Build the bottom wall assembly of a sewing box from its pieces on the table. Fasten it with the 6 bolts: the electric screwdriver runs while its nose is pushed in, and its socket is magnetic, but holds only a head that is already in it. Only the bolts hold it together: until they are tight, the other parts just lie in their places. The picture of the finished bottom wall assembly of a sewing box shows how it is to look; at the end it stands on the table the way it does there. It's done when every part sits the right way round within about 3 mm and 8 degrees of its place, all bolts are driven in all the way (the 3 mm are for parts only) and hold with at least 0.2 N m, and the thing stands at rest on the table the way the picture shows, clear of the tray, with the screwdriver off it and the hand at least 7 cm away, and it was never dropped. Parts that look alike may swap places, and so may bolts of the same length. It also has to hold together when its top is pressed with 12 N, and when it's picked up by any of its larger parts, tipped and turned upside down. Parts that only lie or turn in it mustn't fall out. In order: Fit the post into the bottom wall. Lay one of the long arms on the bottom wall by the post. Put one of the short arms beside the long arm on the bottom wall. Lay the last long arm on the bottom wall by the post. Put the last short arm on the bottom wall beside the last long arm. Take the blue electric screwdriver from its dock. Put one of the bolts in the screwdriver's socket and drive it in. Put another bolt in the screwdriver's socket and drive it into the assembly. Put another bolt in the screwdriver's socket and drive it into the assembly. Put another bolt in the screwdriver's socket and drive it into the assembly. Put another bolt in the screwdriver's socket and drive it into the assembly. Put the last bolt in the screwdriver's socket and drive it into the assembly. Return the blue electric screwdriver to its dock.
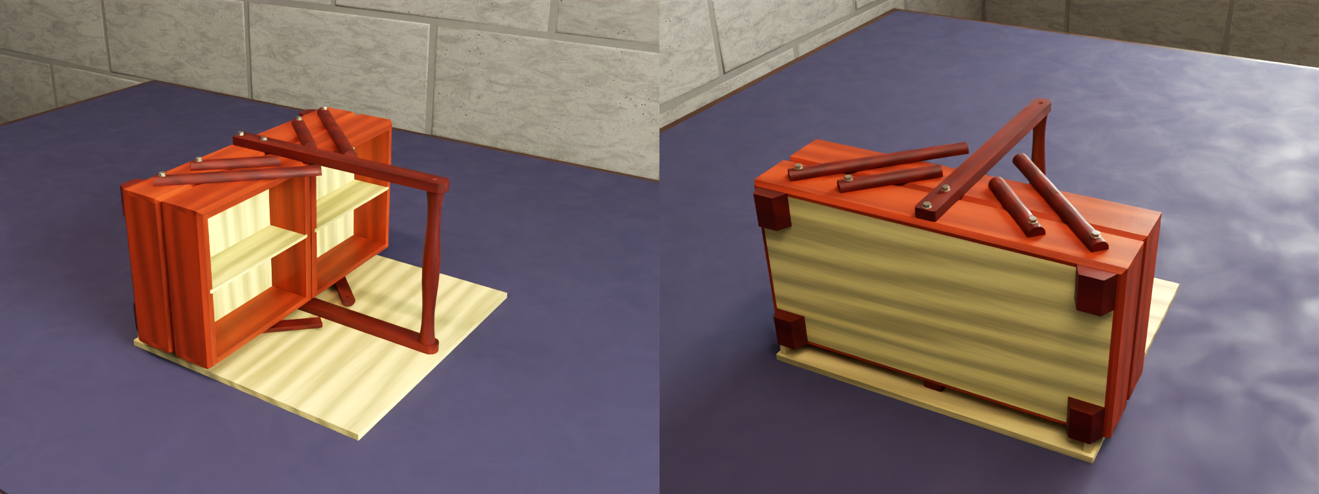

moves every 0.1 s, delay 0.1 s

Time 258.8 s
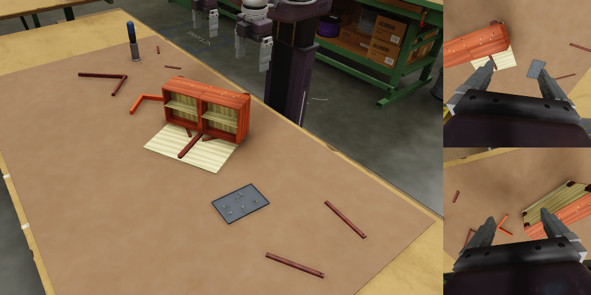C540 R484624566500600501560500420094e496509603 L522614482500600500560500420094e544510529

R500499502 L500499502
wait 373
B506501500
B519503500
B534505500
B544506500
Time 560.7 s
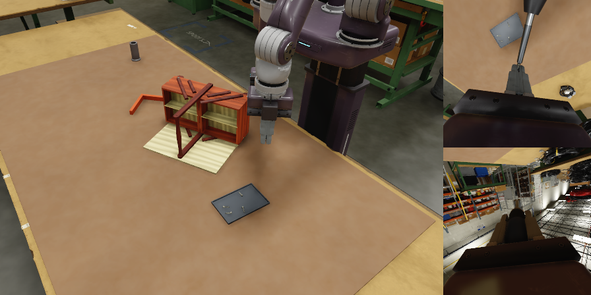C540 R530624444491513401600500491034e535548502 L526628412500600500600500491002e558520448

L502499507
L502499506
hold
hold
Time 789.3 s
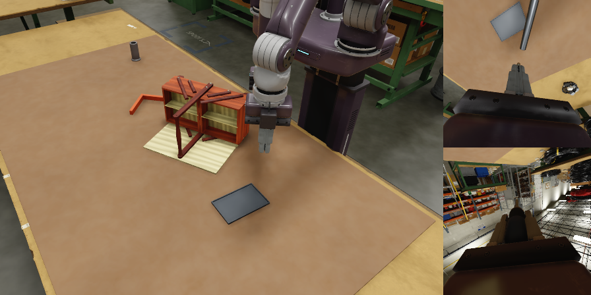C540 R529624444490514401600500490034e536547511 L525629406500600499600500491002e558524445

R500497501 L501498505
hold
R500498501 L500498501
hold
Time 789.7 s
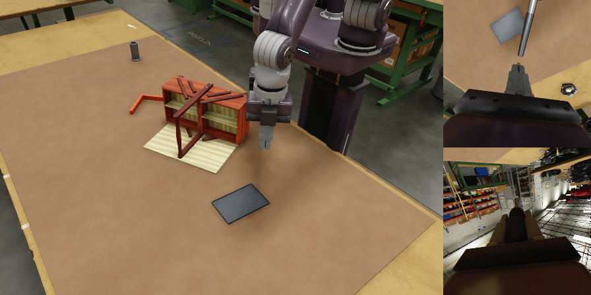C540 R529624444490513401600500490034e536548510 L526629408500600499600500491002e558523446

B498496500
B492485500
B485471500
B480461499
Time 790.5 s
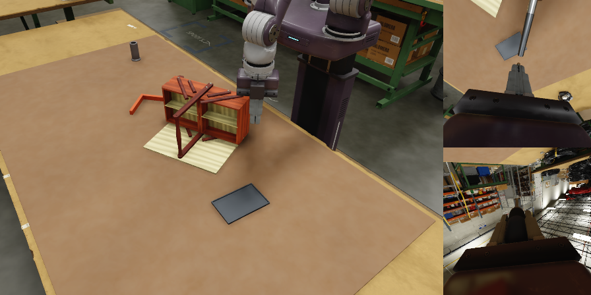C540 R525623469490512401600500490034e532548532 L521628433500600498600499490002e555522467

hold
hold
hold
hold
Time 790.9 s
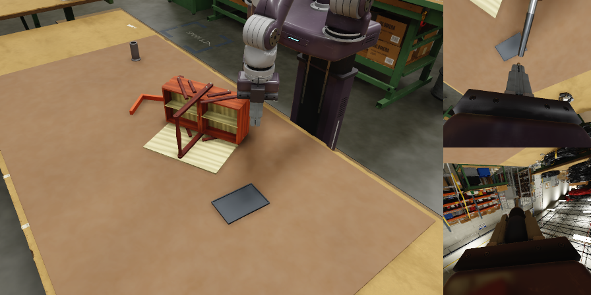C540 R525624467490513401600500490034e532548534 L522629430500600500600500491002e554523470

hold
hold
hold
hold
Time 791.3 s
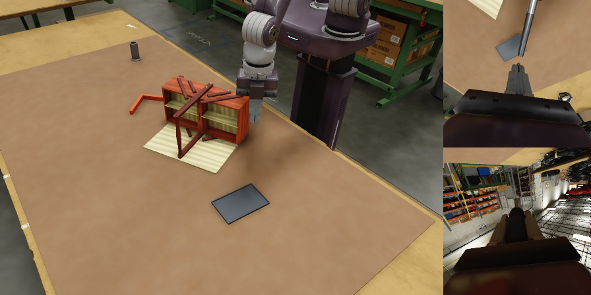C540 R525624468490513401600500490034e532548534 L521628432500600499600500490002e554523470

hold
hold
hold
hold
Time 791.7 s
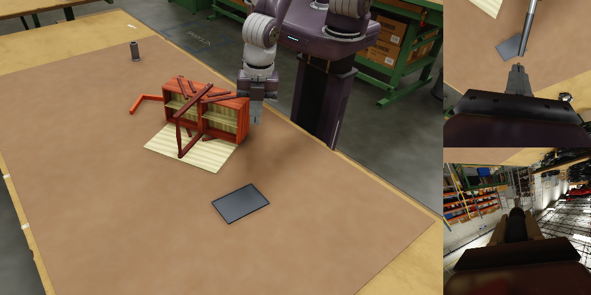C540 R525624468490513401600500490034e532548534 L521629432500600499600500491002e554523470

hold
hold
hold
hold
hold
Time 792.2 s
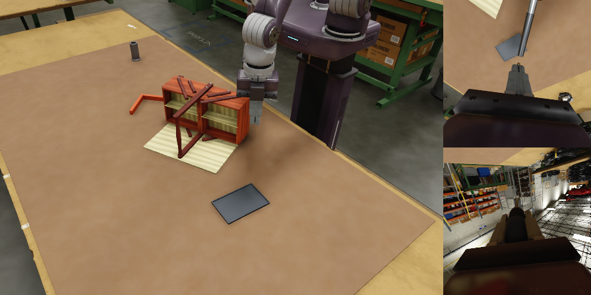C540 R525624468490513401600500490034e532548534 L521629432500600499600500491002e554523470

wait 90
L500499503
L501499507501500500500
L501499511502501500500
L501499511
L502499510
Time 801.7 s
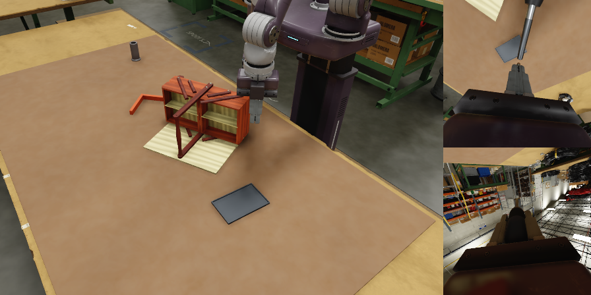C540 R525624468490513401600500490034e532548534 L522629434500600501599500490002e554522471

L502498508
L501498507
L501498507
L501498507
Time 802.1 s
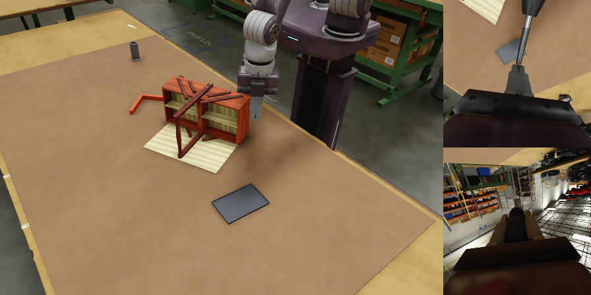C540 R525624468490513401600500490034e532548534 L522628436500600500599500490002e554521472

hold
hold
hold
L501500503
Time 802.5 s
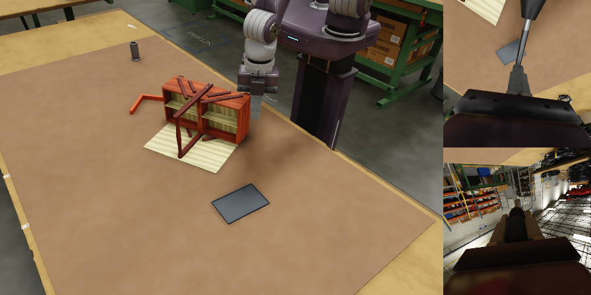C540 R525624469490513401600500490034e532548534 L522628437500600500599500490000e555520472

L501500501
R500498502 L500498502500500500500
R500498502499500500500
hold
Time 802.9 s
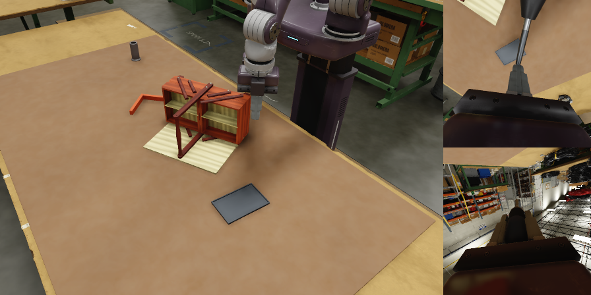C540 R525624469490513401600500490034e532548534 L522628437500600500599500490000e555520473

hold
hold
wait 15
L501499502500500500514
hold
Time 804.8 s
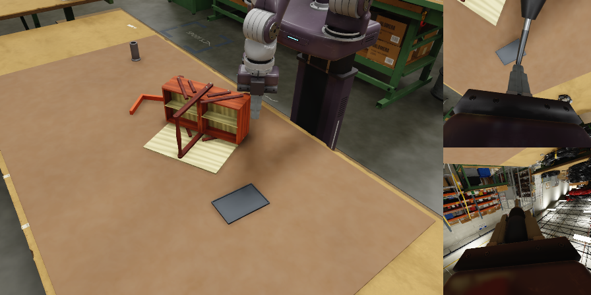C540 R525624469490513401600500490034e532548534 L522628437500600500599500490000e555520472

hold
L500499501
hold
hold
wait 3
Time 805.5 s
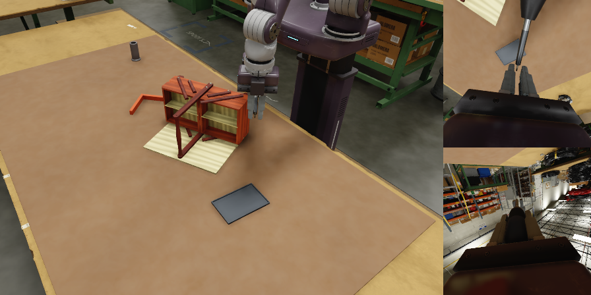C540 R525624469490513401600500490034e532548534 L522628437500600501599500490014e555520472

hold
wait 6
L500498499
L499498493
L498498486
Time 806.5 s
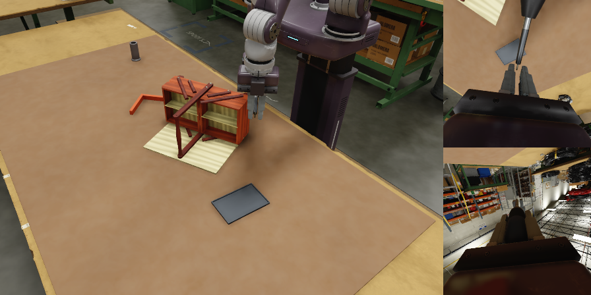C540 R525624469490513401600500490034e532548534 L522628436500600500599500490014e555520472

L497497478
R500498502501500500500 L501497477500501500516
R499498505505501500500 L508498484499504500500
R498497510510501499500 L518498498499509500500
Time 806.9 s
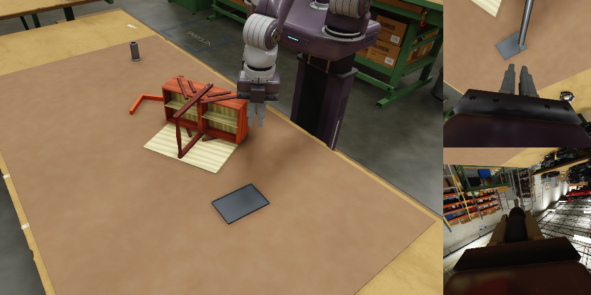C540 R525624469490517402599500490034e532546535 L522628426500600501599500487030e555524467

R497495516515501498500 L531497515499513500500
R495494520519502498500 L539498526499516500500
R494494521521502498500 L543499531500517500500
R494494521522502497500 L542500530500516500500
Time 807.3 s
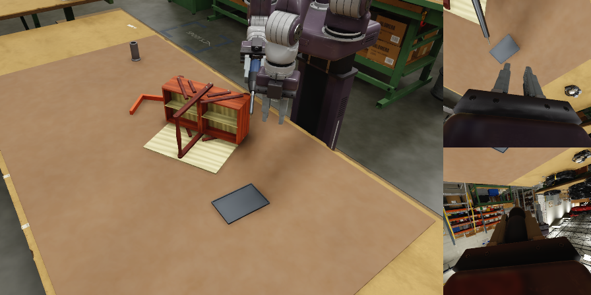C540 R523623475489539409599500488034e531535541 L535627433500600500595500468030e561518470

R494494520522502497500 L538502528500515499500
R494493521521502497500 L532502524500512499500
R494493522521502497500 L522501517500508499500
R495492523521503497500 L513500511500504499500
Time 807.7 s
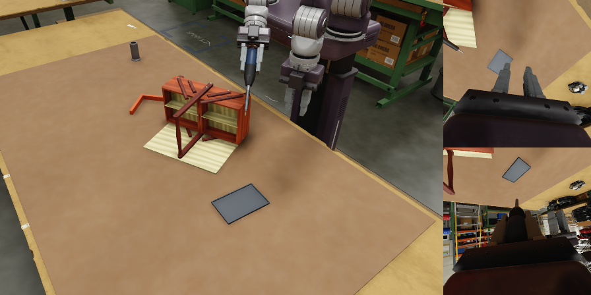C540 R520620485489570430599500485034e531516554 L551628444500600500586500449030e570511475

R495492523521503496500
R495492522521502496500
R494492522522502496500
R494491522522503496500
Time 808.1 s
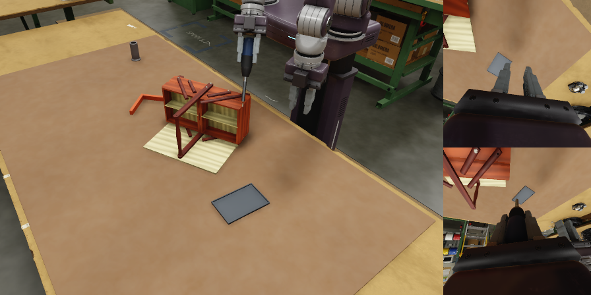C540 R518618493491588453598500482034e531510559 L552628445500600500586500448030e570511476

R495490522521503495500
R496491523521503496500
R496492522521503496500
R497496519518502496500
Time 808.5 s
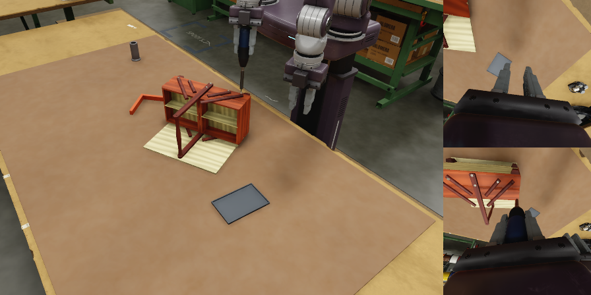C540 R516614504497599487597500477034e529507559 L552628445500600500586500448030e570511476

R498504514513502497500
R499510509507501498500
R499513505
R500511503501500500500
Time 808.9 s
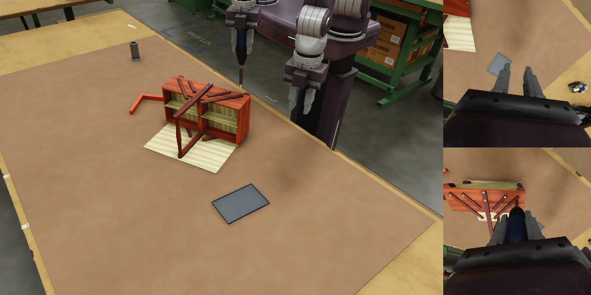C540 R515618507500600500597500476034e527510554 L552629445500600500586500448030e570511476

hold
hold
hold
hold
hold
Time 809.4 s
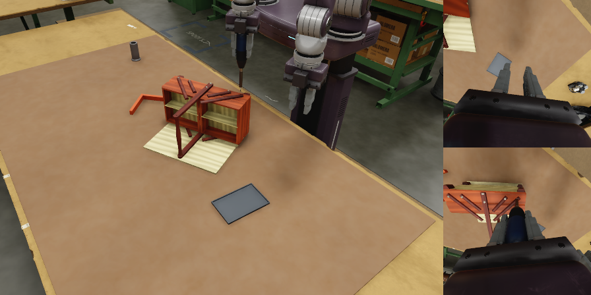C540 R515619508500600501597500475034e527511553 L552628445500600500586500448030e570511476

hold
hold
hold
hold
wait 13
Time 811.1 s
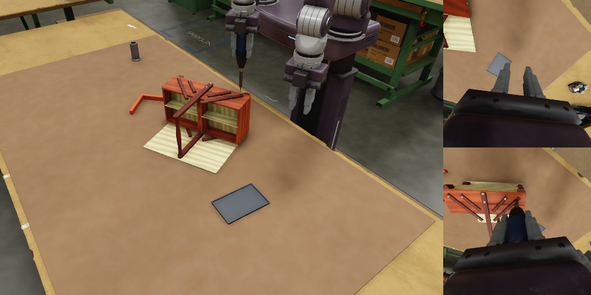C540 R515619508500600501597500475034e527511553 L552628445500600500586500448030e570511476

hold
hold
hold
hold
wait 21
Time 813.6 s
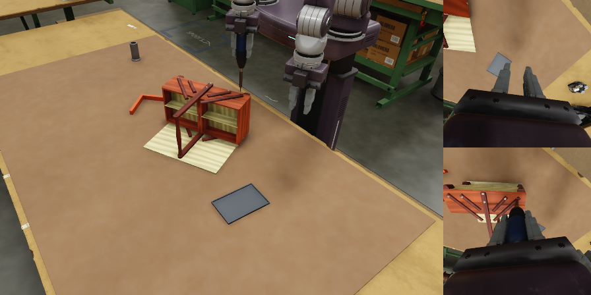C540 R515619508500600501597500475034e527511553 L552628445500600500586500448030e570511476

hold
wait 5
R500499501
R500501499499500500500
R501503498
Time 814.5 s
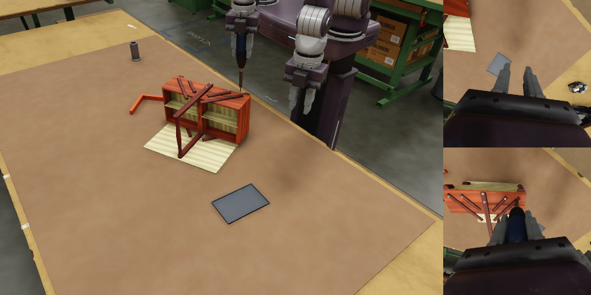C540 R515620507500600500597500475034e527511553 L552628445500600500586500448030e570511476

R501503499
R501503501
R500503502
R500503502
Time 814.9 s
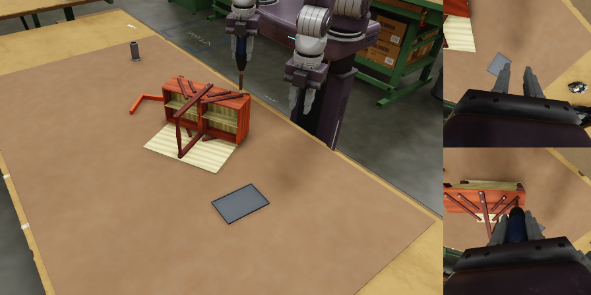C540 R516622507500600500597500475034e527512551 L552629445500600500586500448030e570511476

R500503502
R500504502
hold
hold
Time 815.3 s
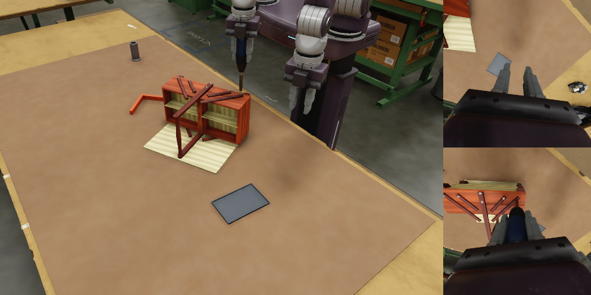C540 R516623507500600500597500476034e527513550 L552628445500600500586500448030e570511476

R500500501
R501500501
R501501502 L501499502
R500502502
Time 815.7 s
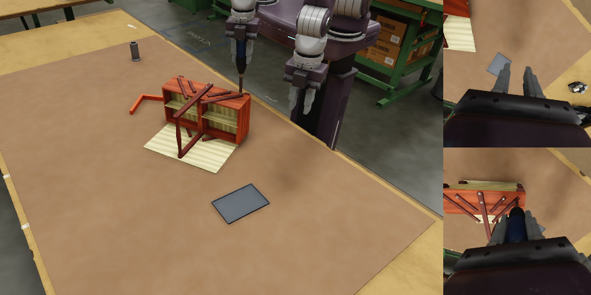C540 R516624506500600500597500475034e527513550 L552628445500600500586500448030e570511476

R500503502
R500504502
hold
hold
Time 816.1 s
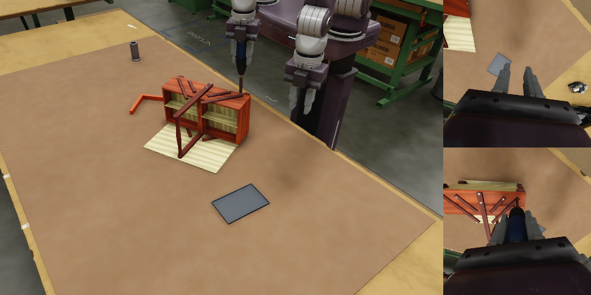C540 R516625506500600500597500475034e526513549 L552629445500600500586500448030e570511476

hold
R500502502
R500503502
hold
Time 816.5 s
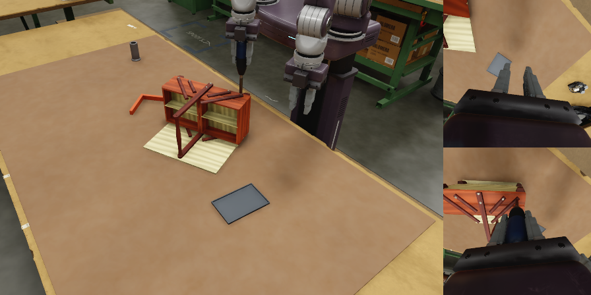C540 R516625506500600500597500475034e526514549 L552629445500600500586500448030e570511476

hold
hold
hold
hold
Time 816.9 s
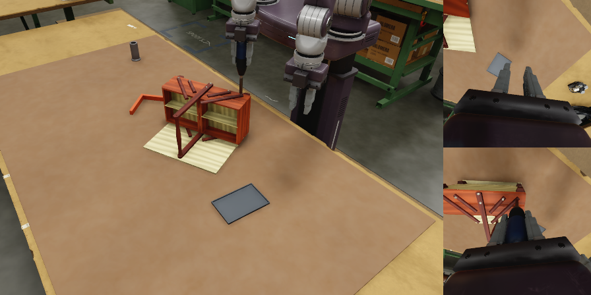C540 R516625506500600500597500475034e526514549 L552629445500600500586500448030e570511476

hold
hold
R500502502
R500503502
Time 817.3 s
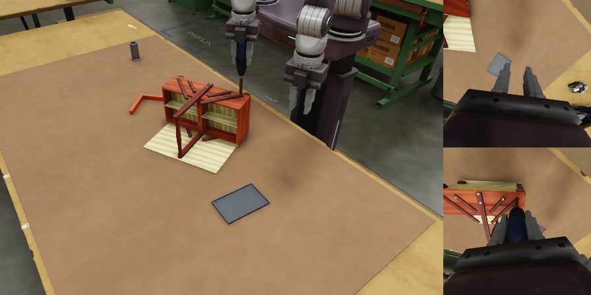C540 R516625506500600500597500475034e526514549 L552629445500600500586500448030e570511476

hold
hold
hold
hold
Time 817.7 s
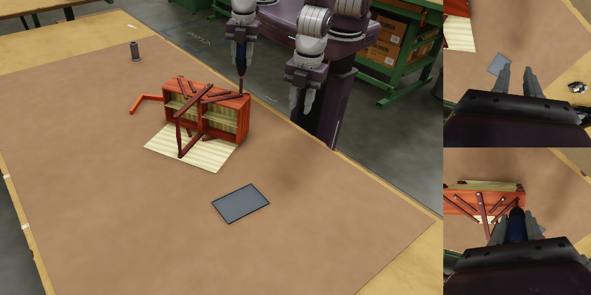C540 R516626506500600500597500475034e526514549 L552629445500600500586500448030e570511476

R500503502
hold
hold
hold
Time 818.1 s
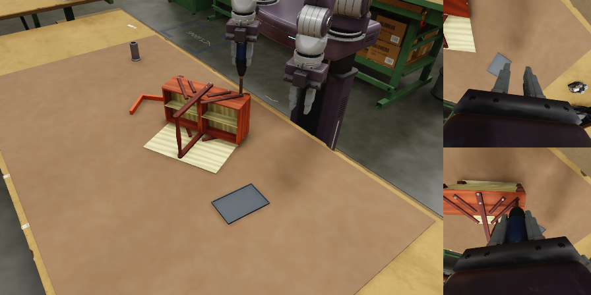C540 R516626506500600500597500475034e526514549 L552629445500600500586500448030e570511476

hold
R500503502
hold
hold
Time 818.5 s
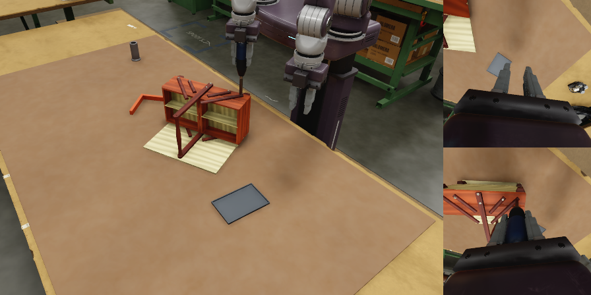C540 R516626506500600500597500475034e526514549 L552629445500600500586500448030e570511476

hold
hold
R500503502
hold
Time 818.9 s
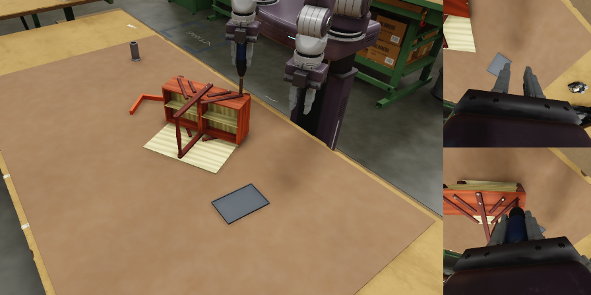C540 R516626506500600500597500475034e526514548 L552629445500600500586500448030e570511476

hold
hold
hold
R500503502
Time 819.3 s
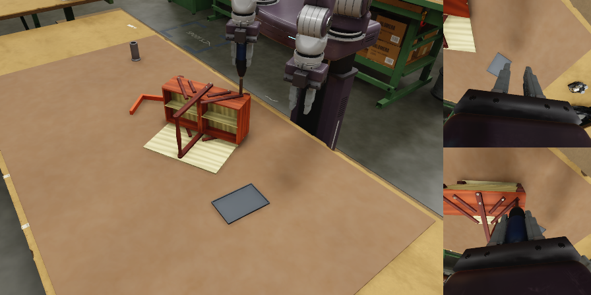C540 R516626506500600500597500475034e526514548 L552629445500600500586500448030e570511476

hold
hold
hold
R500503502
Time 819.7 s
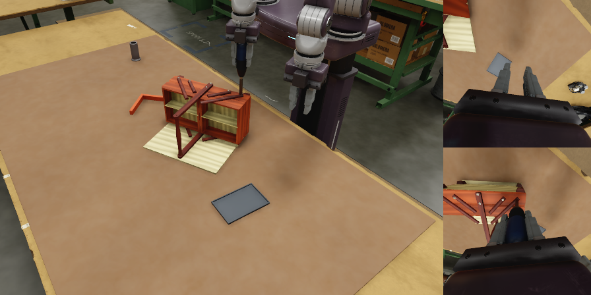C540 R516626506500600500597500475034e526514548 L552629445500600500586500448030e570511476

hold
hold
hold
R500503502
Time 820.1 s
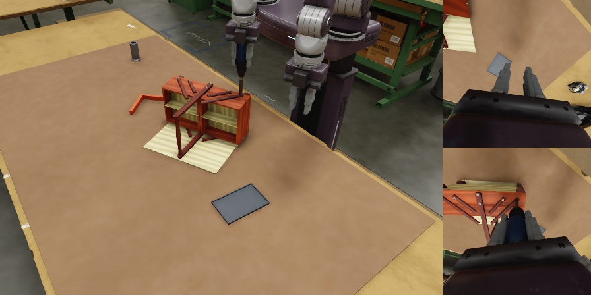C540 R516627506500600500597500476034e526514548 L552629445500600500586500448030e570511476

hold
hold
hold
hold
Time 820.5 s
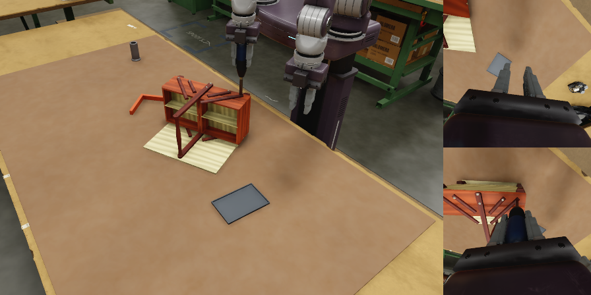C540 R516627506500600500597500476034e526514548 L552629445500600500586500448030e570511476

R500503502
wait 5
R500499502
R500494502
R500488502
R499480502
